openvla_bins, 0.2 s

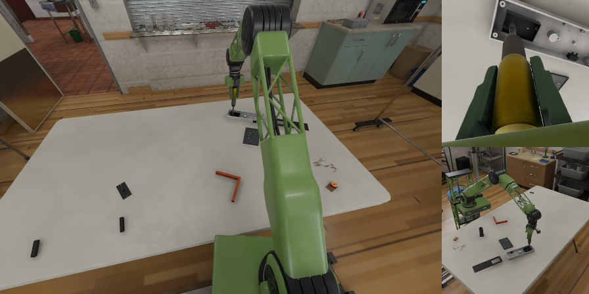R 88 -321 1086, 4 76 65, 94 -24 23, 35. Base. Head 2 48. Camera 747, 0 -67 -74

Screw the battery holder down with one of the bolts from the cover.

129 124 123 128 125 130 3 128 128 128 128 128
